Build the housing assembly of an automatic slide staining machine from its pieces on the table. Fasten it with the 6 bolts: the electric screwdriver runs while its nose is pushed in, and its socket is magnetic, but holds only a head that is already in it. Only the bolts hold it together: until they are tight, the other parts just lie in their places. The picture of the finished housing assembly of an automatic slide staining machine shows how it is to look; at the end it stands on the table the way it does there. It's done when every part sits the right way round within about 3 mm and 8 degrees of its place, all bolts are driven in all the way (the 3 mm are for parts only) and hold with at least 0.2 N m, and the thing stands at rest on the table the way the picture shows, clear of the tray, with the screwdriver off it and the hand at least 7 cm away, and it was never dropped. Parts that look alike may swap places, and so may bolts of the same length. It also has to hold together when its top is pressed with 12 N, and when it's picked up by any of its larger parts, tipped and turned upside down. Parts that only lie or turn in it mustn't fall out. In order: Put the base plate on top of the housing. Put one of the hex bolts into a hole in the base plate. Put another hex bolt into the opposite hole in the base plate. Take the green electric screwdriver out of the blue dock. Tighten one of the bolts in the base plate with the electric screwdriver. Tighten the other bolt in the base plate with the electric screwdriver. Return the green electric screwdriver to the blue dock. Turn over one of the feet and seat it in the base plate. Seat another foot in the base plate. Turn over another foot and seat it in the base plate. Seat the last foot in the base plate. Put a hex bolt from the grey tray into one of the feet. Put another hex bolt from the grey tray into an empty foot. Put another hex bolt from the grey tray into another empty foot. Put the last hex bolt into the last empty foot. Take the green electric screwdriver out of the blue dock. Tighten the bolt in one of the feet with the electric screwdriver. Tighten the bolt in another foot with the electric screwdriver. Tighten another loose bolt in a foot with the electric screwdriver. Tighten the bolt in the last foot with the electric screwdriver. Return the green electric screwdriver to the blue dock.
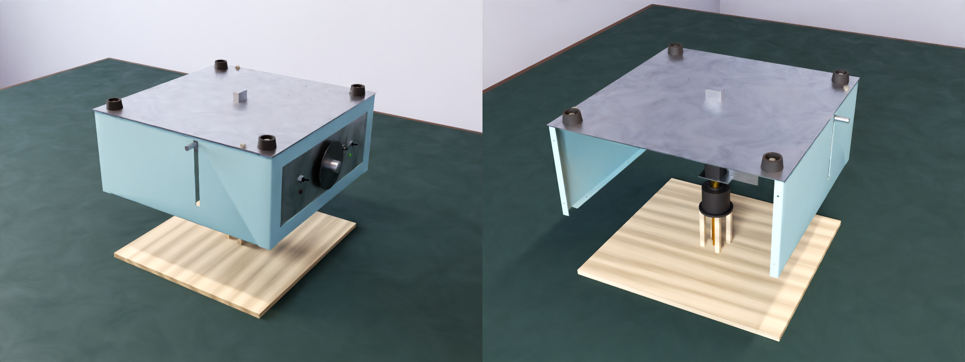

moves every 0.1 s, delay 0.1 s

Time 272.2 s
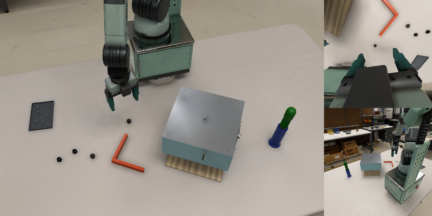C552 R466721431501600501410501456084e474597478

R463505508500540500500
R464506508500539500500
R463507508500539501500
R463507508500540501500
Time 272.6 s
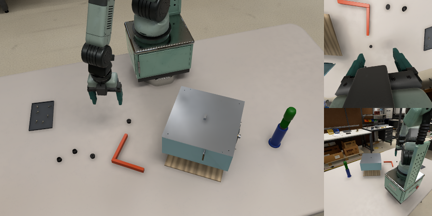C552 R451723434501600501401501511084e470598478

R463506508500540500500
R462504508500540500500e485507497
R460504508500539500500
R460505508500539500500
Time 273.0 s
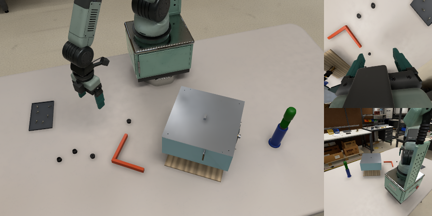C552 R436726437501600500423501563084e465601476

R458506508500540501500
R457507509500539501500
R455507510500539500500
R453508511500540500500
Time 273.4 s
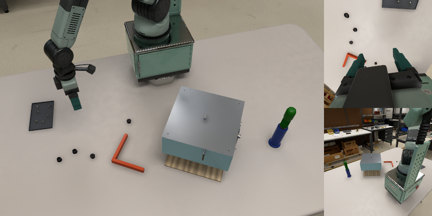C552 R418728441501600500469500595084e459605473

R453510510500540501500
R453513510500537501500
R450516510500536501500
R453517510500530500500
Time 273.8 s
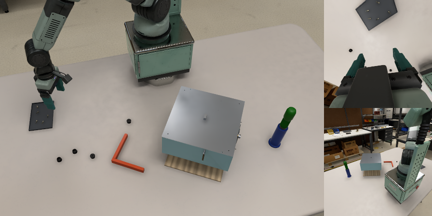C552 R399733445501600500524500597084e450613469

R458519509500523500500
R468517508500515501500
R479514505499508501500
R488509503
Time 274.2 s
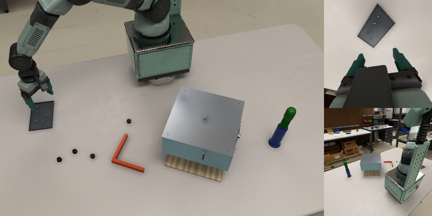C552 R383740449500600500552500586084e440624466

R495505500
R499502500500500500500
R500500500
hold
hold
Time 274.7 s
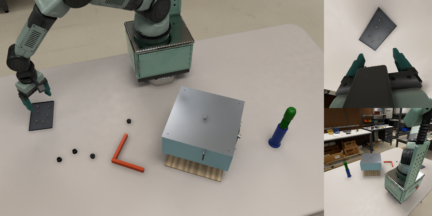C552 R381742449500600499553501585084e437626466

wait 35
R500501500500499500500
R498503501500495500500
R496506504500489500460
R493510507500480500460
R491513509501471500460
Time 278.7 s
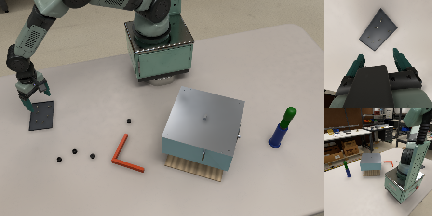C552 R380743450500600499546501589084e436627467

R490515509500464500460
R489516509500460500463
R489515510500458500500
R490515509500457501500
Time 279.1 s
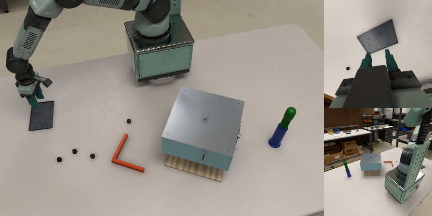C552 R377749453501600500501500600034e429630472

R491516509500458500500
R491517509500459500500
R491517508500463500500
R493516507500471501500
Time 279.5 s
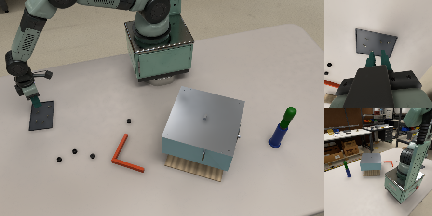C552 R372755457501600500443500582020e421635479

R495513505500480501500
R498508503500489500500
R499504500500495500500
hold
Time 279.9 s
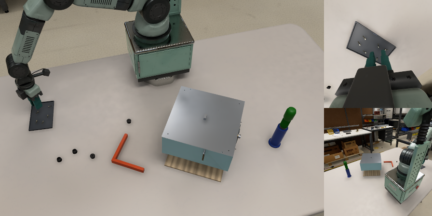C552 R370761459500600500421500561020e417639482

R500500500
hold
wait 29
R500502501500501500490
R501507502500503500500
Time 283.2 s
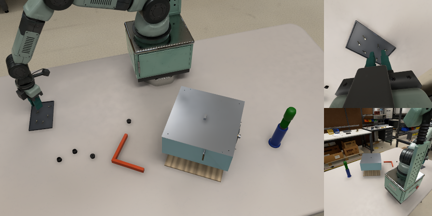C552 R370761459500600500420500560020e417639482

R502513504500506500500
R504517504500507500500
R503518503500506500500
R502514502500504500500
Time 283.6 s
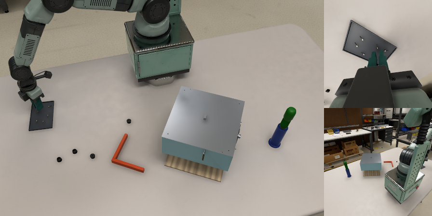C552 R371765461500600500424500565010e416642481

R500509501
R499505500
R499503500
hold
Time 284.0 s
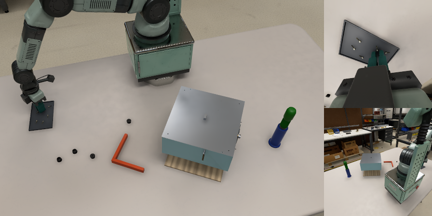C552 R371770461500600500426500568010e415645481

R500501500
hold
hold
hold
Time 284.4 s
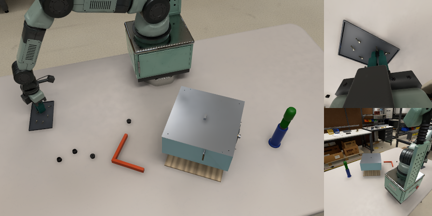C552 R371771461500600500426500568010e415646481

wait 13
R499500500501500499490
hold
hold
R501500500
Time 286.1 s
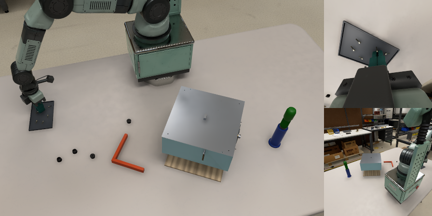C552 R371770461501600501426500568005e415646480

hold
hold
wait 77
R500499500
R500497500
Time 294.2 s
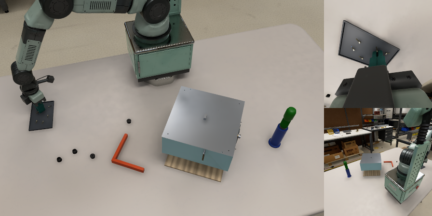C552 R371770461501600501426500568005e415646480

R501493499
R506486498
R514480497500501500500
R526475495500502500500
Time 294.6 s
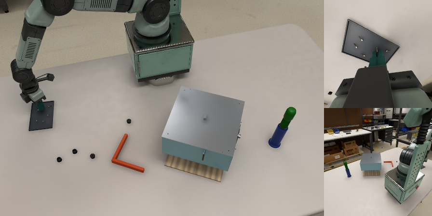C552 R373766460501600501426500568005e416643480

R537473493500502500500
R545473493501503499500
R548476493501503498500
R552478491502504497500
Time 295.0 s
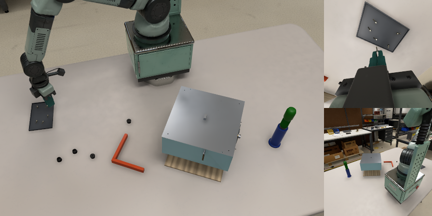C552 R388756458501600501429500570005e425630478

R552480490504504496500
R553482490505504494500
R555483491506504493500
R557484491508505491500
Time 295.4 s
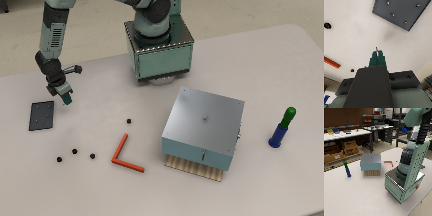C552 R410747454507600506433500574005e438619473

R556484492508505490500e524488491
R557482492509505489500
R555482493509505489500
R555482490509505488500
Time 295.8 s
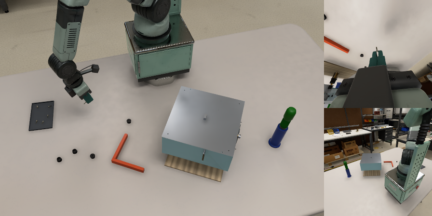C552 R433740451521596517438500579005e449613469

R556482489509505487500
R556481490509505487500
R555481491509504486500
R556481492508504486500
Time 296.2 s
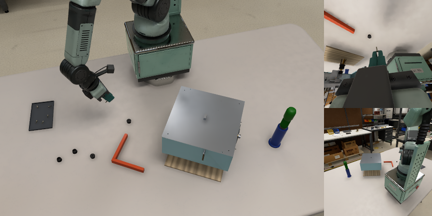C552 R456733447538589526444499583005e457611466

R558481492508504486500
R556481493508504487500
R556480495508504487500
R557480497507504487500
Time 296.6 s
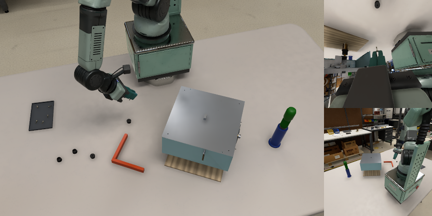C552 R479725444555576534449499586005e462610463

R558481501506503488500e507498499
R555483505506502489500
R554485510505502490500
R553487516504502491500
